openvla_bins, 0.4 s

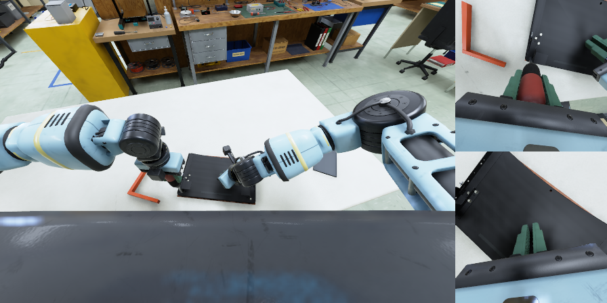R -14 95 627, -36 19 91, 70 -59 40, 8. L -180 85 490, 0 57 82, 99 9 -6, 36. Base. Head 0 56. Camera 1363, 0 -56 -83

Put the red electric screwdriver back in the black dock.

128 128 128 128 128 128 21 128 127 127 128 128 128 0 128 128 128 128 128
